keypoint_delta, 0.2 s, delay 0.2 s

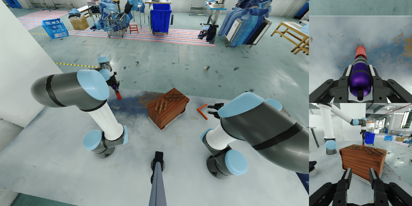R 396 603 397, -94 16 31, 32 0 95, 40. L -376 689 708, 1 100 1, 99 0 -15, 35. Camera 856, 0 80 60, 100 0 0

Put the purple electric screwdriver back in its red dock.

R500500500500500500500500500 L500502500491500501510500498
